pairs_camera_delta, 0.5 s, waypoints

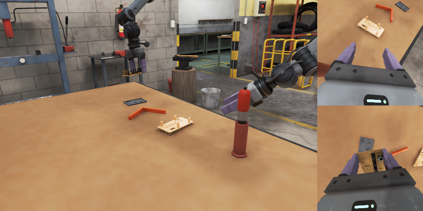R -109 -192 1223, 15 94 29, 79 6 -61, 68. L 250 1 814, -73 46 50, 38 -33 86, 80. Base. Camera 400, -4 -94 -33

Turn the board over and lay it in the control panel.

R: position x=+57 y=-9 z=-112 rotation rx=-14.6 ry=+22.2 rz=-7.2 grip=-10 | L: position x=-5 y=-5 z=+0 rotation rx=+1.2 ry=-0.9 rz=-0.9 | base forward=+0 left=+0 turn_left=+0.0
